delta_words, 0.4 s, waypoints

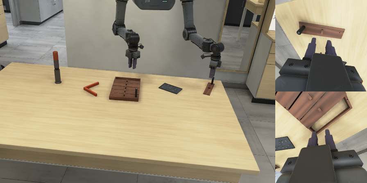R 5 762 1767, 0 100 0, -83 0 55, 25. L 581 779 1722, 1 100 2, -44 2 -90, 31. Base. Camera 893, 3 48 88, 100 -6 0

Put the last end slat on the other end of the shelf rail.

R right 0 L right 8 down 23 away 5 ccw 2 close 3 B500500500
